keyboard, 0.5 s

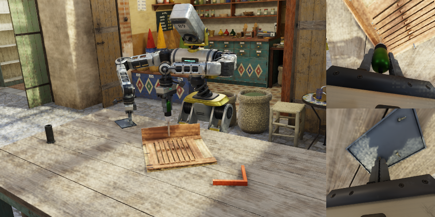R -242 662 1837, -1 100 0, -10 0 99, 2. L -7 488 1520, -1 100 -1, -60 -1 -80, 36. Base. Camera 677, -2 30 95, 100 6 0

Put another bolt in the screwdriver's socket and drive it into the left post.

R> a1 r3 s1 x1 L> r4 x10
